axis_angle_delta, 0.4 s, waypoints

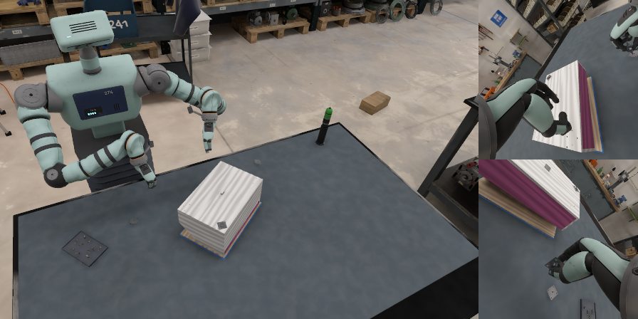R 381 91 147, -14 -4 -99, 96 23 -14, 0, tips 13 34 103, 14 46 104, 6 37 53. L 390 336 271, 0 0 -100, -94 34 0, 12, tips 14 -22 91, 15 -57 92, 5 -36 62. Base. Camera 1310 -12 1151, -64 34 -69, 43 90 5

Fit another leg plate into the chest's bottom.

right position: 6.2 5.7 7.4; rotation: 0.02 -0.03 -1.00 24.7; gripper: 0.0; thumb: 0.2 0.9 -0.3; index: 0.1 -1.0 -0.4; middle: 0.0 0.0 0.0
left position: 0.0 -0.1 0.0; gripper: 1.1; thumb: 0.0 -0.1 0.0; index: -0.1 -0.1 0.0; middle: 0.0 0.0 0.0
base: 0.0 0.1 0.0
